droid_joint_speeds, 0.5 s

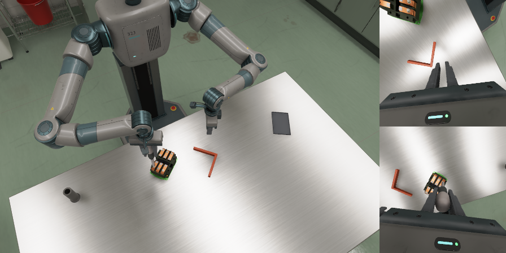R joints 76 41 -75 113 -97 99 100, 556 -198 222, 0 0 -100, -50 -87 0, 34. L joints 64 30 -70 111 71 -103 136, 545 116 151, 0 0 -100, -88 48 0, 17. Torso joints 750. Base. Camera 1089 -296 1293, -46 25 -85, 48 88 0

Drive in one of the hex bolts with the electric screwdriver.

[-0.04, 0.00, -0.02, 0.00, -0.04, -0.03, -0.01, 0.81, 0.00, 0.00, 0.00, 0.00, 0.00, 0.00, 0.00, 0.87, 0.000, 0.000, 0.000, 0.000]
